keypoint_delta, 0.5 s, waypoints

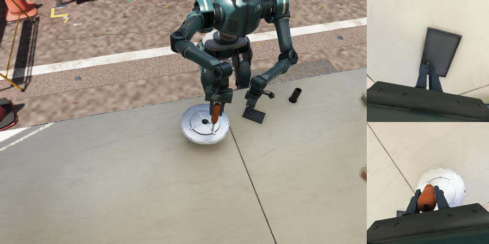R 147 891 661, -4 96 -26, -99 0 13, 32. L 382 1125 865, 0 100 0, -45 0 -89, 7. Base. Camera 1914, 0 83 56, 100 0 0

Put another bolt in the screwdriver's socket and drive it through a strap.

R500505499468500505532501497 L500500499498501497502501505
